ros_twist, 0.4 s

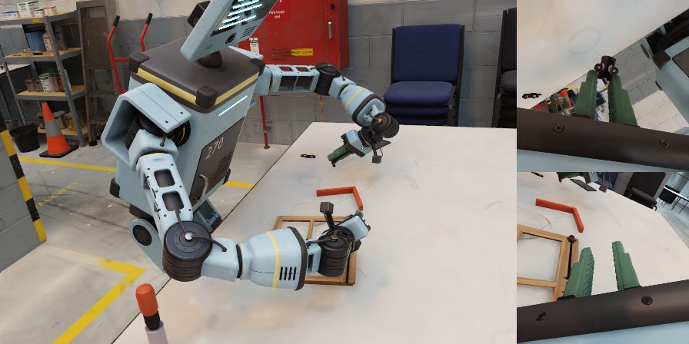R 514 -93 127, -1 99 -13, 82 9 57, 24. L 341 321 98, -82 -14 -55, -31 -71 63, 15. Base. Camera 776 -1096 755, -41 81 -42, 91 41 -11

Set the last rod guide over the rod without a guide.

right_twist: {linear: {x: 0.021, y: 0.106, z: -0.001}, angular: {x: 0.23, y: 0.24, z: 0.02}}
right_gripper: {position: 0.024}
left_twist: {linear: {x: 0.106, y: -0.222, z: 0.035}, angular: {x: -0.04, y: 0.51, z: 0.97}}
left_gripper: {position: 0.010}
cmd_vel: {linear: {x: 0.000, y: 0.000}, angular: {z: 0.000}}
